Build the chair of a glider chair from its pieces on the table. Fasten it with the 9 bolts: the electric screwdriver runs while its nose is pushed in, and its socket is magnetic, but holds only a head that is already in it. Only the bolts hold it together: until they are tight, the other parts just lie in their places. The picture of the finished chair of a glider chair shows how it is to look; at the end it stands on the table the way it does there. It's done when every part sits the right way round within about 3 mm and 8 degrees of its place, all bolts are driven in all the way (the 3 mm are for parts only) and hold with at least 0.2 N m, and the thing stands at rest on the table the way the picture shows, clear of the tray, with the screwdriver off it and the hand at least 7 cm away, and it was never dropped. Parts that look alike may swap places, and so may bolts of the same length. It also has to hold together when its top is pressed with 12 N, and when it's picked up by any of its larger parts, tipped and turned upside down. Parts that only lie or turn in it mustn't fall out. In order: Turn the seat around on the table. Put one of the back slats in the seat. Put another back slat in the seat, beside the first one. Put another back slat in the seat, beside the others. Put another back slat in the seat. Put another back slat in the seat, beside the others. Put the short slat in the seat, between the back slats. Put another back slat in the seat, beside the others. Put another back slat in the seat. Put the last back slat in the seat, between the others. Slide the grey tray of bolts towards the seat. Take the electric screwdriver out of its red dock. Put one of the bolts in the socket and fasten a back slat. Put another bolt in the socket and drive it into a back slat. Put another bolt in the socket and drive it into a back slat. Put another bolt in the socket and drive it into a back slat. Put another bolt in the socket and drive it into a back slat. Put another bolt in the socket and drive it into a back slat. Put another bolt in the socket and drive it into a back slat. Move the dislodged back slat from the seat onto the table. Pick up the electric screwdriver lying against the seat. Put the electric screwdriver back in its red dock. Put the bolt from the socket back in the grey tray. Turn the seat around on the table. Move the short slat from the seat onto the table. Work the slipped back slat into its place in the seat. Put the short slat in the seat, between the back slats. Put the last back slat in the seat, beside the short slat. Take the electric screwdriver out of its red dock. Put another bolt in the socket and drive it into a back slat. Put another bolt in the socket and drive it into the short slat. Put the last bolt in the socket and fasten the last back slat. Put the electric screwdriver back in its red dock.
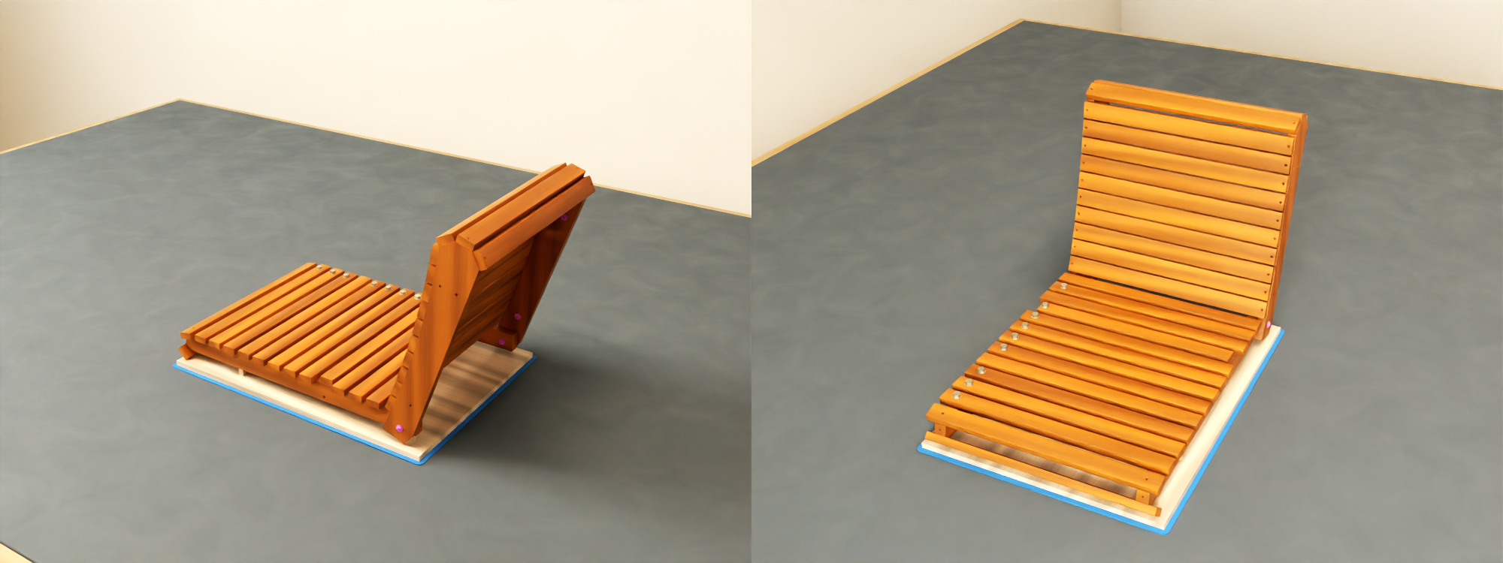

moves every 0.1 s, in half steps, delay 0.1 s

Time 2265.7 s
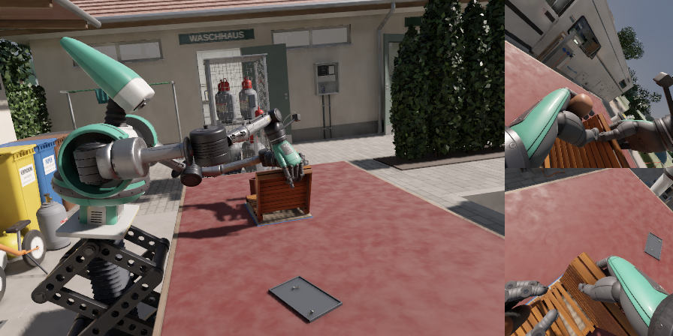C513 R531580542497590544552539424000t526546624i519569623m503552627r488554620l472603603e472535470 L537571561500501400400499500025t514477625i521437626m504437625r487437621l473435609e429584612

Rt497540473m502486492
Rt497542473m503482491
Rt496541473m502484491
Rt497541474m501481491r500501501
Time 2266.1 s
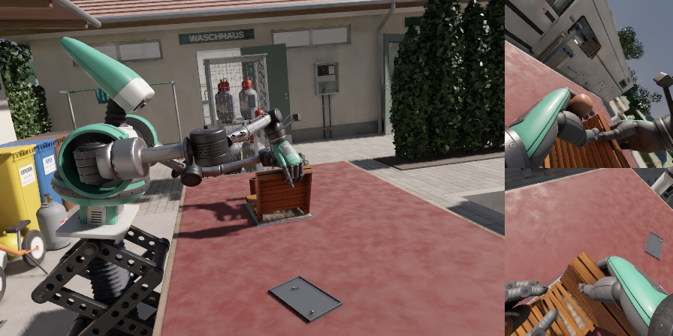C513 R531580542497589545551540424000t526546624i519568623m504553627r488552619l472603603e472535469 L537571561500501400400499500025t514477625i521437626m504437625r487437621l473435609e429584612

Rt497542473
hold
Rr500501500
Rr500502500
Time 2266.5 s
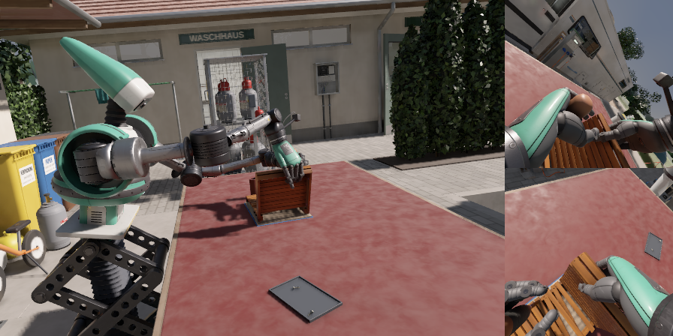C513 R531580543497590544552539424000t526546624i519569623m503552627r488553620l472603603e472535470 L537571561500501400400499500025t514477625i521437626m504437625r487437621l473435609e429584612

hold
Rr500498499
hold
hold
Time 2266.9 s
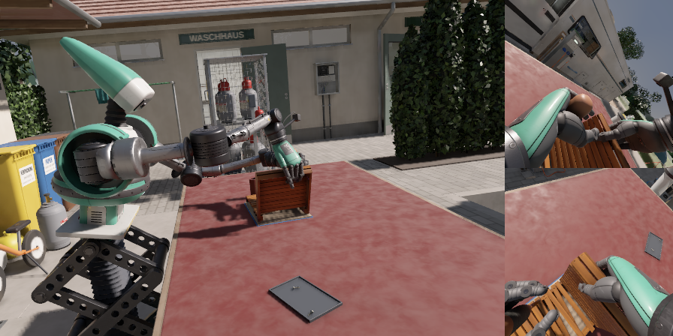C513 R531580543497590544552539424000t526546624i519568622m504552627r488554620l472603603e472535470 L537571561500501400400499500024t514476625i521437626m504437625r487437621l473435609e429584612

hold
Rt497541473m502484490
Rt497542473m502482490r500501501
hold
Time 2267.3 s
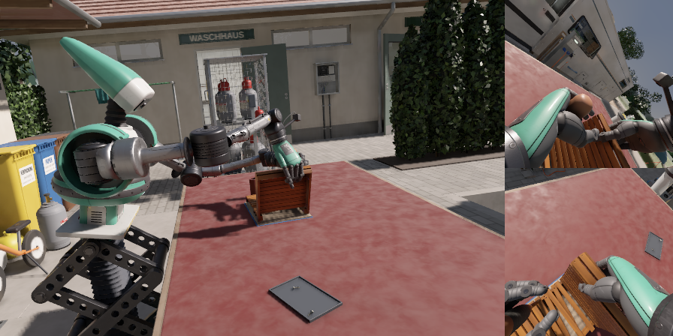C513 R531580543497589545551540424000t526546624i519568622m503552627r488552619l472603603e472535469 L537571561500501400400499500026t514478625i521437626m504437625r487437621l473435609e429584612

hold
Rr500501500
Rt496540473m502484491
Rt497541474m502482491
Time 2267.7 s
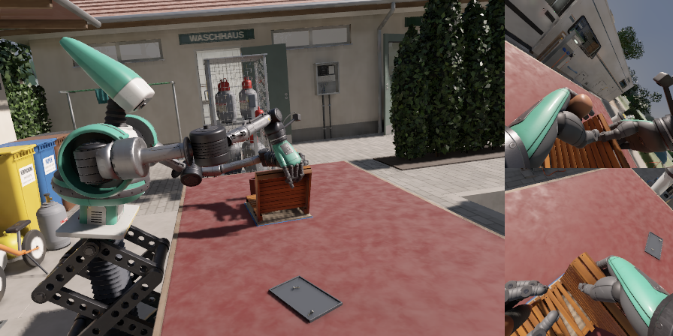C513 R531580543497590544551540424000t526547624i519569623m503552627r488554621l472603603e472535469 L537571561500501400400499500026t514479625i521437626m504437625r487437621l473435609e429584612

Rm502482491r500498499
Rt496541473r500497499
hold
Rr500499500
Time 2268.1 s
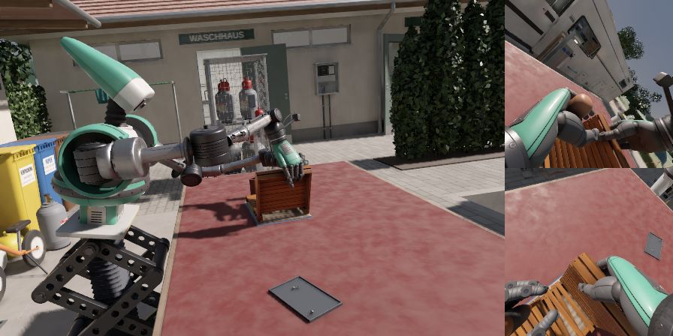C513 R531580543497590544551540424000t526546624i519569623m504552627r488553620l472603603e472535470 L537571561500501400400499500025t514477625i521437626m504437625r487437621l473435609e429584612

Rr500502501 L499498494
Rr500503501 L499500490503500499500
Rm502482491 L498500484506500499500
Rr500501500 L499500483506500499500
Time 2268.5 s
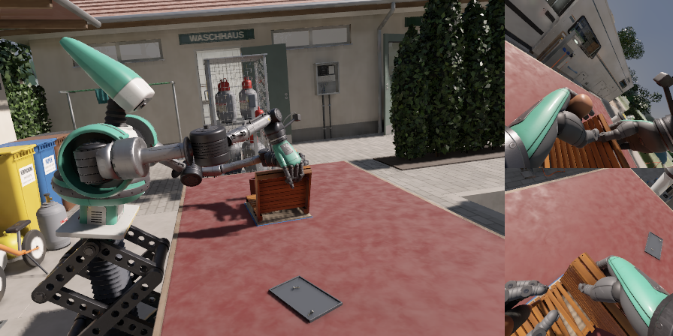C513 R531580543497590544552539424000t526546624i519568623m504552627r488553620l472603603e472535470 L537571561500502400400499500027t514479625i521437626m504437625r487437621l473435609e429584612

Rr500498499 L499500480504500498500
Rr500496499 L500502478504502498500
Rt497540473m502486492 L500502478504502498500
Rt497541474m503482491r501497499 L498500482
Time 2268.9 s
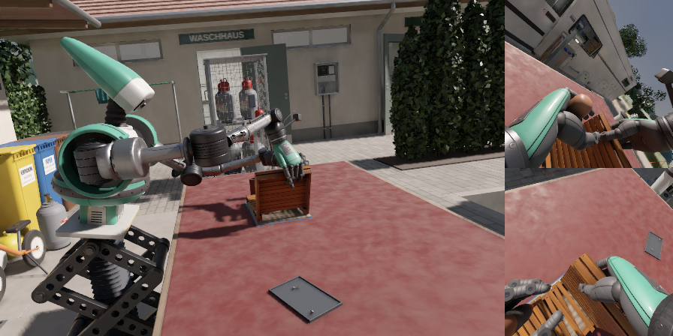C513 R531580542497589545551540424000t525546624i519569623m503552627r487555621l472603603e472535469 L537572559501505400400498499032t513484625i521437626m504437625r487437621l473435609e429583612

Rt497540474m502483491r500504501
Rt497541474m499479490r500505502
Ri501484497m502481491r500502501 L497500486
Rr501496499 Lt503478500
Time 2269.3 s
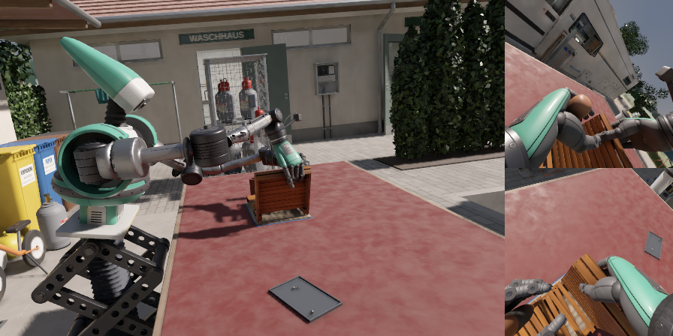C513 R531580542497589545551540423000t525547624i519571623m502553627r487556621l472603603e472535469 L537572559500507400400498499038t512490624i521437626m504437625r487437621l473435609e430583613

Rr500496498
Rr500498499
hold
Lt503477500
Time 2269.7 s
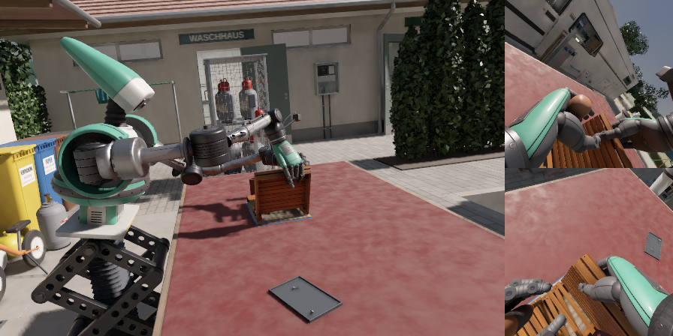C513 R531580542498590544551539423000t526547624i519570622m503552627r488553620l472603603e472535469 L537572559500507400400498499039t512492624i521437626m504437625r487437621l473435609e430583613

hold
Rm503481490r500499500
hold
Rm503484491
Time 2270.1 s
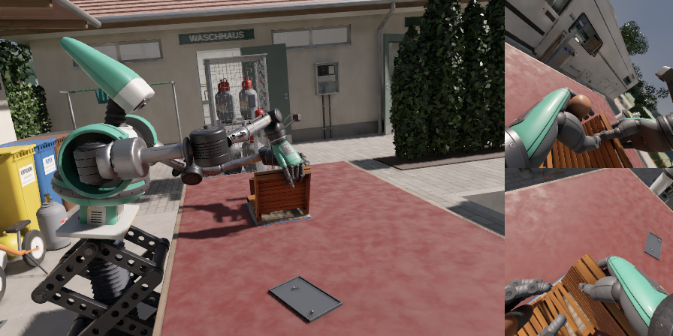C513 R531580542498590544551539423000t526547624i519571623m503552627r488554621l472602603e472535469 L537572559500507400400498500038t512490624i521437626m504437625r487437621l473435609e430583613

Rr500502500
Rm503482491
Rr501499500
Rr502495498
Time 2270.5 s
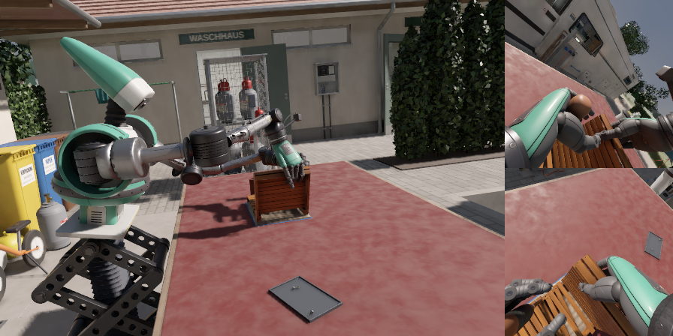C513 R531580542497590544551540424000t526548624i519570623m502552626r487557621l471603603e472535469 L537572559500507400400498499037t512490624i521438626m504437625r487437621l473435609e430583613

hold
Rr500499500
Rr500499500
Ri501485498
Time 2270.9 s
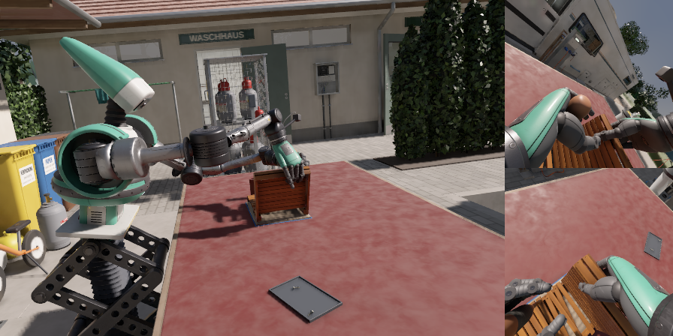C513 R531580542498590544551539423000t526548624i519570622m503552627r488552620l472603603e472535469 L537572559500507400400498500038t512491624i521438626m504437625r487437621l473435609e430583613

Rr500502501
hold
hold
hold
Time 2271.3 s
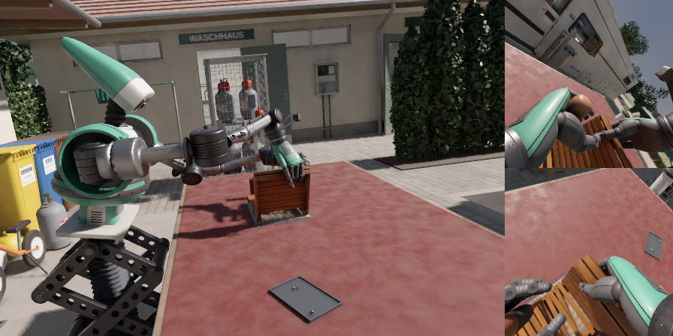C513 R531580542498590544551539423000t526547624i519571623m503552627r488554621l472603603e472535469 L537572559500507400400498500036t512489624i521437626m504437625r487437621l473435609e430583613

hold
hold
hold
hold
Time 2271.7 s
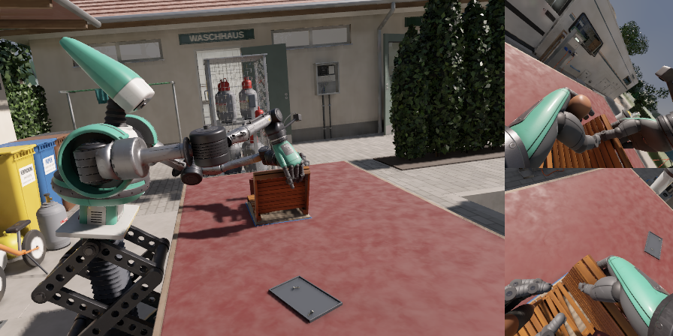C513 R531580542497589545551540423000t526547624i519571623m503552627r488554621l472603603e472535469 L537572559500507400400498500036t512489624i521438626m504437625r487437621l473435609e430583613

hold
hold
hold
hold
